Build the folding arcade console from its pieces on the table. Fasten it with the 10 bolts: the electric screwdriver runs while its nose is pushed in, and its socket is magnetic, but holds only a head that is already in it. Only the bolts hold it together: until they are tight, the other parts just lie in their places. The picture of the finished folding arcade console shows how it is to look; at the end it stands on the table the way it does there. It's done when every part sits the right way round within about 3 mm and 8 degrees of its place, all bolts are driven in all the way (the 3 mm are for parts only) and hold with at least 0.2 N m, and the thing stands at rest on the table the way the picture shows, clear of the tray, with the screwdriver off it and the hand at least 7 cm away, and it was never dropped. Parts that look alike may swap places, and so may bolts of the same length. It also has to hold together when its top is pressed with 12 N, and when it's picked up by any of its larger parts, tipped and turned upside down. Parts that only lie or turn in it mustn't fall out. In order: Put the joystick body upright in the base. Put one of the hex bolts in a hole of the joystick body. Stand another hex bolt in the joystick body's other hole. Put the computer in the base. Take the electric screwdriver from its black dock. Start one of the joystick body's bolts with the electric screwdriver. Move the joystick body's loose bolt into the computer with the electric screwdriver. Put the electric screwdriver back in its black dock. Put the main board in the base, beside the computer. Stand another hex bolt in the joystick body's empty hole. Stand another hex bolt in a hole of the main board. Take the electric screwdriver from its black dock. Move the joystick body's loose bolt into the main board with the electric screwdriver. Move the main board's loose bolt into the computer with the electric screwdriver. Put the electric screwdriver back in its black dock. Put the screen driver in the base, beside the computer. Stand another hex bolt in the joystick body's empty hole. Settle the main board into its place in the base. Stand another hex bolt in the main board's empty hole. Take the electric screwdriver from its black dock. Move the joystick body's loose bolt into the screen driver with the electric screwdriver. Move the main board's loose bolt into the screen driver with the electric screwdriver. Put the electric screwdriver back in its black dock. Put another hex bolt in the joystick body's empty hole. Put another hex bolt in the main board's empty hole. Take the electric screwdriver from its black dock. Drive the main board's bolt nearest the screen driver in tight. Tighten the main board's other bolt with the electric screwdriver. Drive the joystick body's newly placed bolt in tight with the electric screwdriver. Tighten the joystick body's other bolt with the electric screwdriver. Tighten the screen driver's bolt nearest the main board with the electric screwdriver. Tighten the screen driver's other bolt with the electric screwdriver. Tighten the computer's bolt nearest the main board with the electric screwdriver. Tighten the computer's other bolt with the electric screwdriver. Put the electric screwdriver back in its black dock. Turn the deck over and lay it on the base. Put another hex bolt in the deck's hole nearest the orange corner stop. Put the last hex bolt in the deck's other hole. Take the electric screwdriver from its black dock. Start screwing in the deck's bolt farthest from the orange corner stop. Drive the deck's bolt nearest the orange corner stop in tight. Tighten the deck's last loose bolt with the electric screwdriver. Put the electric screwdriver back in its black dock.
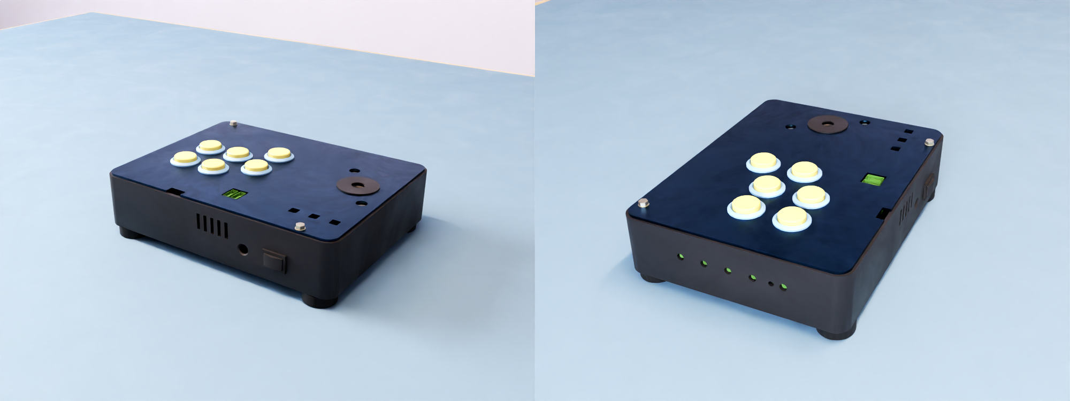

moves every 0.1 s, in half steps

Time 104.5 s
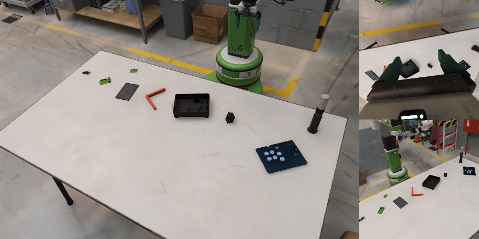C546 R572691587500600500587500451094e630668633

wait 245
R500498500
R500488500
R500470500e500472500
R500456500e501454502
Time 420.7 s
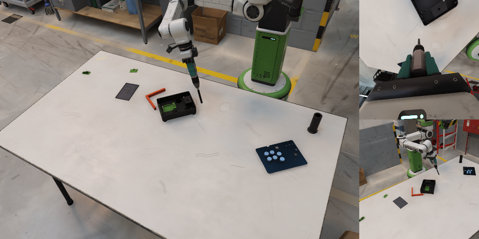C546 R503713529521595478512520597033e498657626

R593478453499480507500
R595478457501480506500
R593478457501480506500
R593480457502480508500
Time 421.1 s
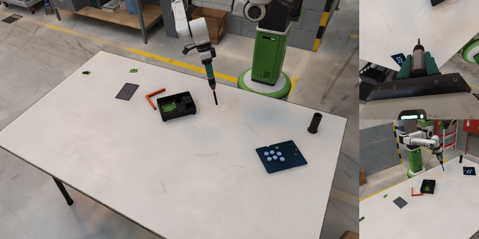C546 R523709519519596481496520598033e494650613

R593482457500480509500e480474412
R592484456499480507500
R593484457500480504500
R594484459503480505500
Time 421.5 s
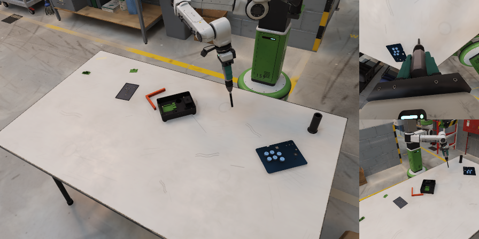C546 R543706510516598485480518596033e491644592

R595478458501480506500
R595478458501480506500
R595480461501480506500
R594482464501480506500
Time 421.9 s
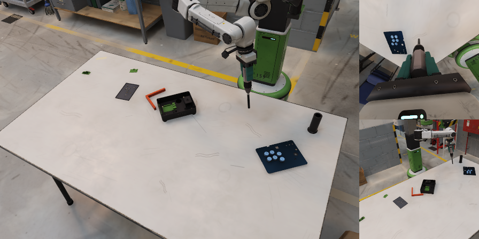C546 R564703501512599488465515592033e494637566

R596486467503480505500
R597488471503480505500
R598490473503480505500
R597492475503480505500
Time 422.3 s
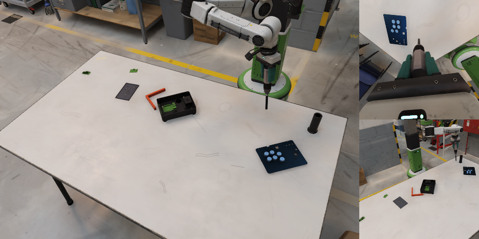C546 R585701495510599492451511586033e505632541

R601494478503478505500
R603496482502478504500
R605498485502480504500
R604500488502480504500
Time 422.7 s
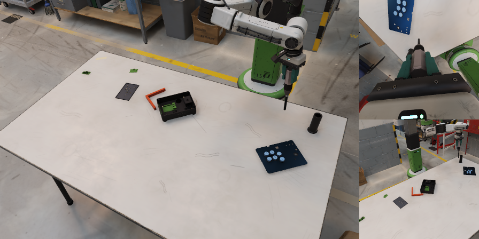C546 R607701491507600496438508578033e522630521

R604502488502478504500e595510427
R604502488503478505500
R605502490504480504500
R601502491504480503500
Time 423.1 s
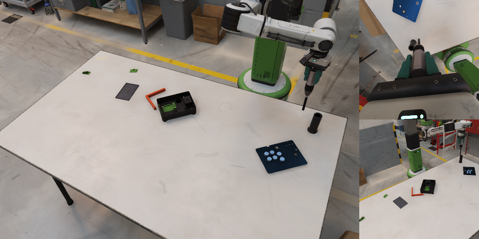C546 R629702489504600500426503567033e544632506

R594504495503480501500
R581504497501484502500
R565508496502488504500
R547512496503490501500
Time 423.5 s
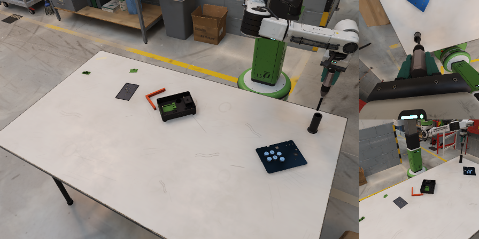C546 R645704488501600502419500558033e562634499

R526514498
R509512500500498500500
R503506501
hold
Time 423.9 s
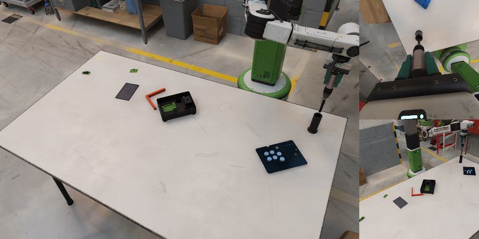C546 R648707488501600502418500557033e566637497

hold
R500496500
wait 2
R500502500
R500516500
R500534500
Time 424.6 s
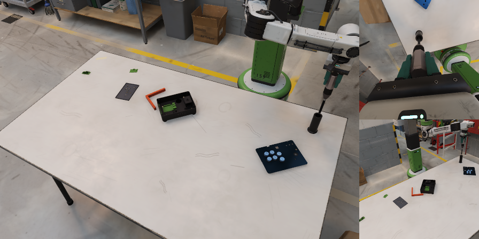C546 R648708487502600502418500557033e566637497

R501554502
R501570502
R500576500
R500574500
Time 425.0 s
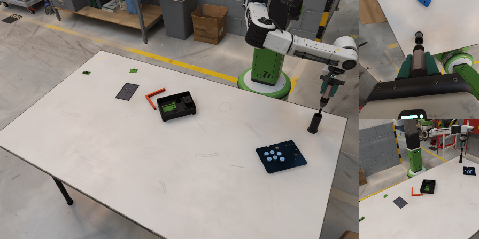C546 R648723487502600503418500557033e567645495

R498560501
R499546503
R501534502
R500528500
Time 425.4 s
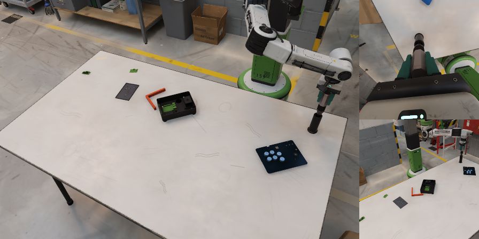C546 R648734488502600502418500557033e568652494

R500522500
R500518500
hold
hold
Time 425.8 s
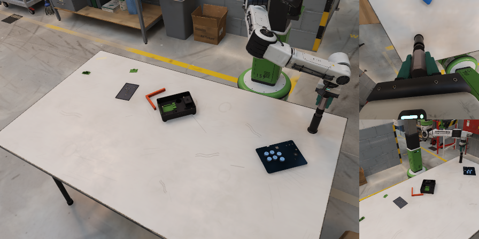C546 R648739488501600503418499557033e569654494

hold
hold
hold
R503500501499500498517
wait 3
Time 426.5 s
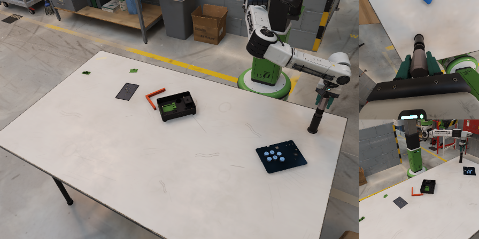C546 R648739488501600502418500557042e569654494

hold
hold
hold
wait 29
R500498500
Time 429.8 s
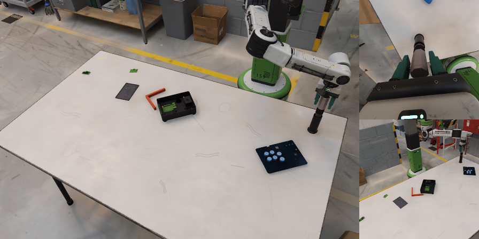C546 R648739488502600502418500557050e569654494

R500486500
R500470500
R499450498
R498436496
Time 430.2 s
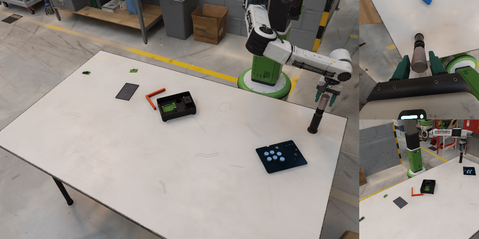C546 R648733487502600502418500557050e568651494

R497432499
R499434498
R500448500
R501466502
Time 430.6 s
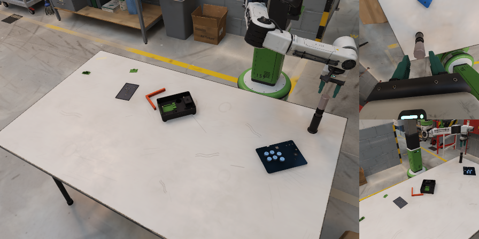C546 R648719487502600502418500557050e567643495

R501484502
hold
R500498500
hold
hold
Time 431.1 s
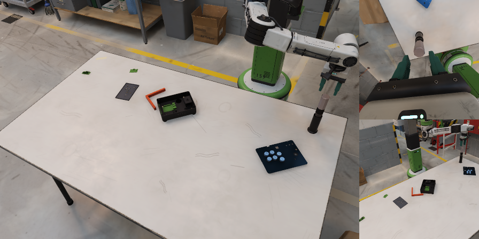C546 R648717487502600502418500557050e566642496

hold
B500497500
B501490500
B502482500
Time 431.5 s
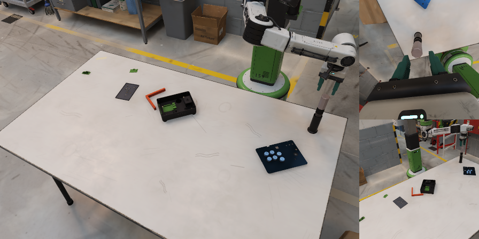C546 R645717488502600502418500557050e565642497

B503475500
B504468500
B504461500
B504455500
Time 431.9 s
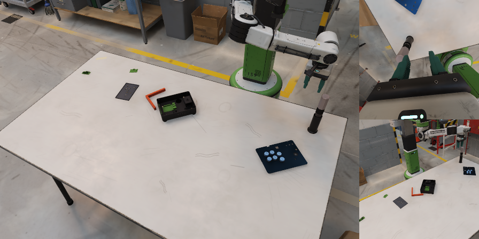C546 R630717495502600502418500557050e552642502

B505449500
B506444500
B507439500
B507436500
